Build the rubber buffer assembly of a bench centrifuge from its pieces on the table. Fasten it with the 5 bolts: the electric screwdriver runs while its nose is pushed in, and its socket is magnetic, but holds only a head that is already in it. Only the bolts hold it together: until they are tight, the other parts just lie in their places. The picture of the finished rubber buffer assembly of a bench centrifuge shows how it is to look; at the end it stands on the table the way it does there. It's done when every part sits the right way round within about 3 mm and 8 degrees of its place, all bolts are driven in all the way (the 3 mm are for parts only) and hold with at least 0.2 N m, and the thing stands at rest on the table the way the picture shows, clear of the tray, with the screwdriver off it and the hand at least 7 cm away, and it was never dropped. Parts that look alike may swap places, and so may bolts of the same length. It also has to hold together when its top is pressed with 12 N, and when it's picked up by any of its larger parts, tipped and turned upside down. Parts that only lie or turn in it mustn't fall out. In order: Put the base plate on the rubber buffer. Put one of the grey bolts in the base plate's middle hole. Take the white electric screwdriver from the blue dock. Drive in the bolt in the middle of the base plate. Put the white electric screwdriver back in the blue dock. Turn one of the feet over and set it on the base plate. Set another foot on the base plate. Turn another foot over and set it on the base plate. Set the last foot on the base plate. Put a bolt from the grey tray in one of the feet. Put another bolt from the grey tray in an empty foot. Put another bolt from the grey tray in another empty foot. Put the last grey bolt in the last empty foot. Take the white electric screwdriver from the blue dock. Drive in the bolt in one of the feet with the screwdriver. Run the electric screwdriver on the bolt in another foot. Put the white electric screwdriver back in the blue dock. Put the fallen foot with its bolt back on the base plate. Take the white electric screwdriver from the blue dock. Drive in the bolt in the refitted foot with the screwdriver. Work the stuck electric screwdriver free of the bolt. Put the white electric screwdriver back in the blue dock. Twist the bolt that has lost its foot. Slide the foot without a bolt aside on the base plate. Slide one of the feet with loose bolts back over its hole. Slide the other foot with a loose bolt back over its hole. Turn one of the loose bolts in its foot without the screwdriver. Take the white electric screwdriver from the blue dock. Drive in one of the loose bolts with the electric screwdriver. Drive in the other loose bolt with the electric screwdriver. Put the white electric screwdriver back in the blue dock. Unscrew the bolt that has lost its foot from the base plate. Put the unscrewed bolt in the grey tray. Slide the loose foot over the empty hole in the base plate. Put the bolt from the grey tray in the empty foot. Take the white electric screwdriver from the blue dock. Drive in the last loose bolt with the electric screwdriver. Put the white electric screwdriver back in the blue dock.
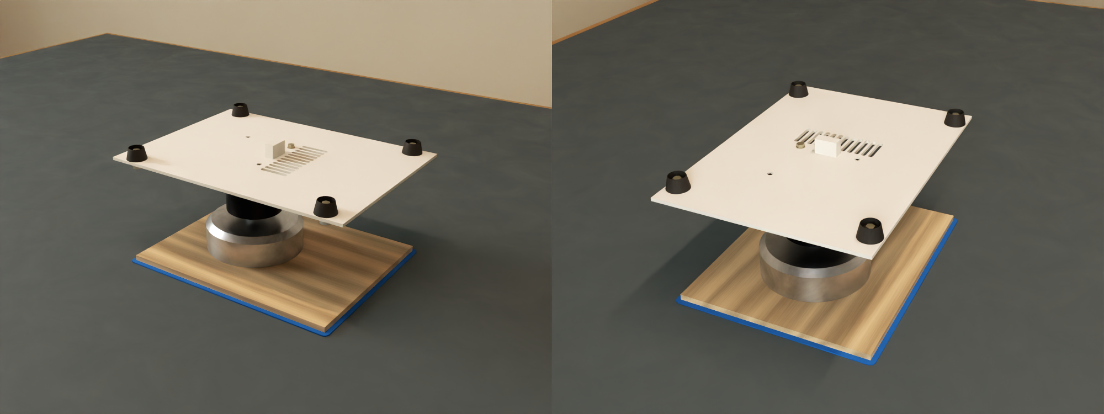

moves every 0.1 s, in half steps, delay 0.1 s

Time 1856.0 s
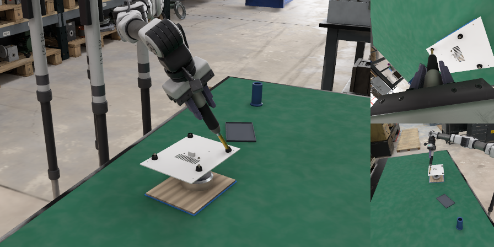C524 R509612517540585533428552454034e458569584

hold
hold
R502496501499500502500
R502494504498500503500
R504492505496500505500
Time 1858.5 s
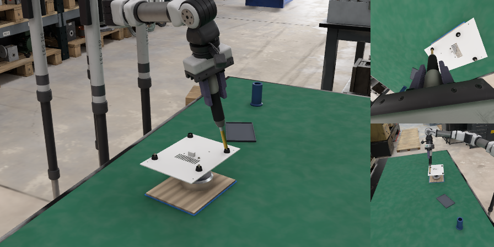C524 R516607523519597516418524448034e450562585

R507494508495500506500
R507494508495500506500
R507494508495500506500
R508494506495500506500
R508496506495500506500
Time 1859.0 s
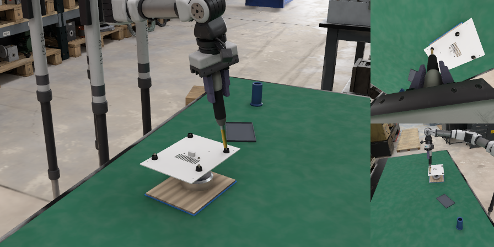C524 R518606525513599511417517447034e450560585

R508496506494500508500
R507496508494500508500
R507494508495500506500
R507494508495500506500
R508496506495500506500
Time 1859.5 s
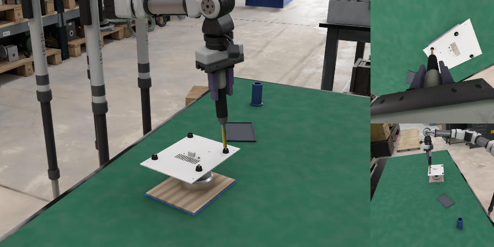C524 R520605526507600506416509446034e451558585

R508496506492500507500
R508496506494500505500
R507496508495502506500
R505496506495502506500
R505496504496500505500
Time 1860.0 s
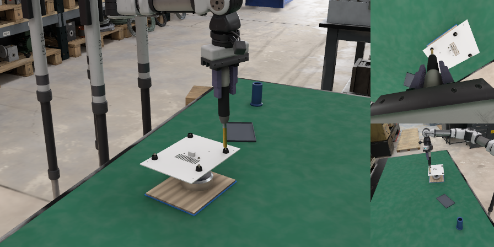C524 R522605528501600501416502446034e452556585

R503496502
hold
hold
hold
hold
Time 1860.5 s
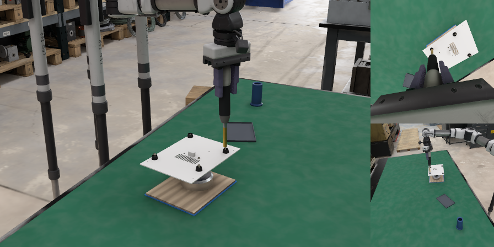C524 R522605528501600500416501446034e452556585

hold
hold
hold
hold
hold
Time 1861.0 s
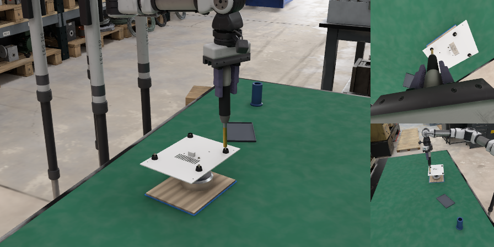C524 R522605528501600500416501446034e452556585

hold
hold
hold
hold
hold
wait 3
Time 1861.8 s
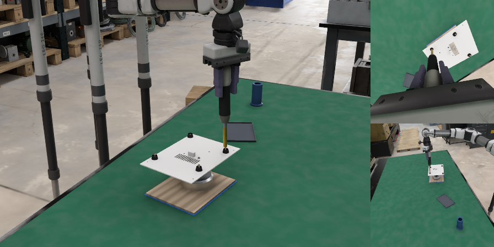C524 R522605528501600500416501446034e452556585

hold
hold
hold
hold
hold
hold
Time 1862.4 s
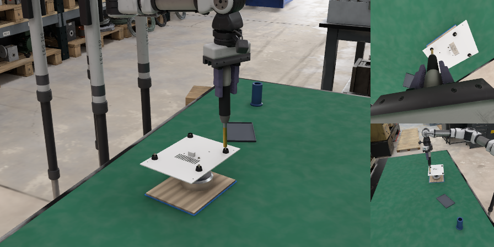C524 R522605528501600500416501446034e452556585

hold
hold
hold
hold
hold
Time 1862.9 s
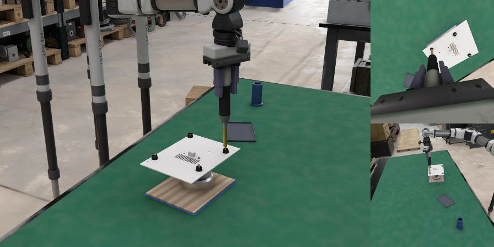C524 R522605528501600500416501446034e452556585

hold
hold
hold
hold
hold
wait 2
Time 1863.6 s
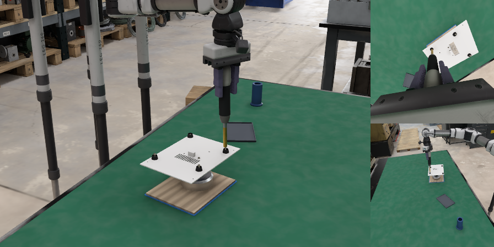C524 R522605528501600500416501446034e452556585

hold
hold
hold
hold
hold
hold
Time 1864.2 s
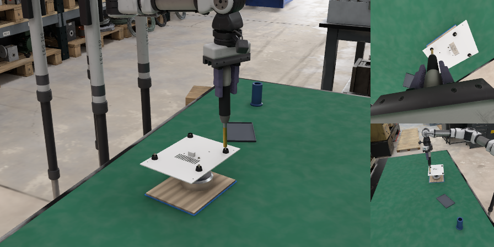C524 R522605528501600500416501446034e452556585

hold
hold
hold
hold
hold
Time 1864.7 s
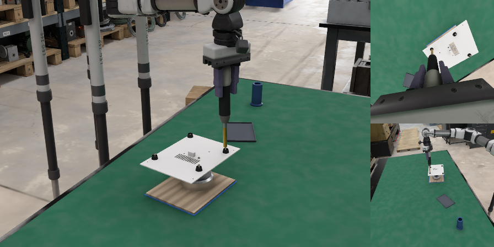C524 R522605528501600500416501446034e452556585

hold
hold
hold
hold
hold
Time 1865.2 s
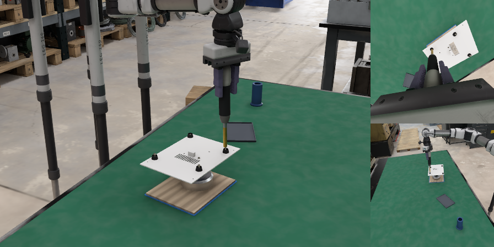C524 R522605528501600500416501446034e452556585

hold
hold
hold
hold
hold
hold
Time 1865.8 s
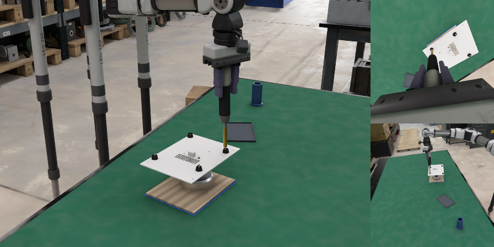C524 R522605528501600500416501446034e452556585

hold
hold
hold
hold
hold
hold
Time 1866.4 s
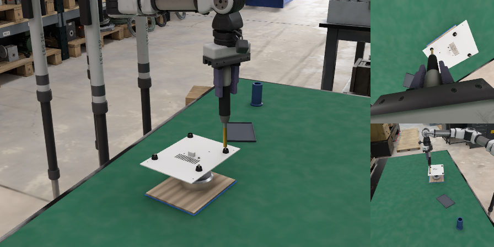C524 R522605528501600500416501446034e452556585

hold
hold
hold
hold
hold
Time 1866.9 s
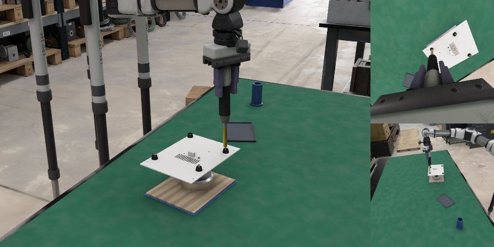C524 R522605528501600500416501446034e452556585

hold
hold
hold
hold
hold
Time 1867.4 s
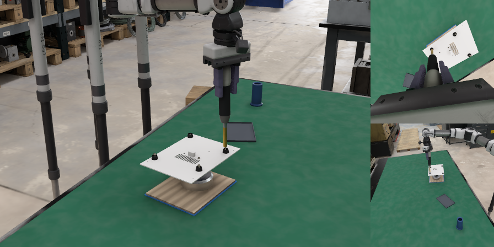C524 R522605528501600500416501446034e452556585

hold
hold
hold
hold
hold
hold
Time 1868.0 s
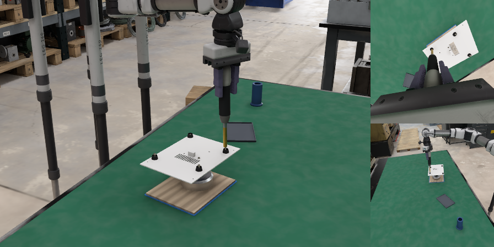C524 R522605528501600500416501446034e452556585

hold
hold
hold
hold
hold
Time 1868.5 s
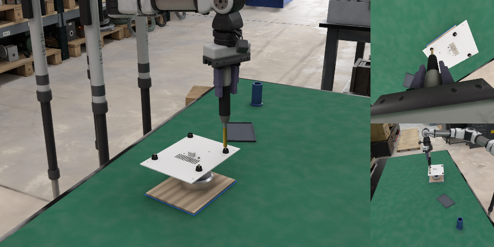C524 R522605528501600500416501446034e452556585

hold
hold
hold
hold
hold
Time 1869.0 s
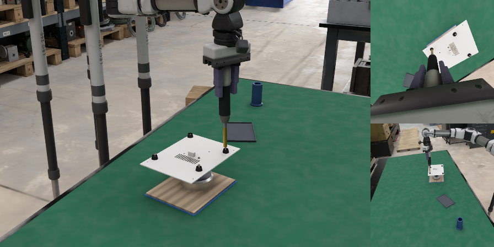C524 R522605528501600500416501446034e452556585

hold
hold
hold
hold
hold
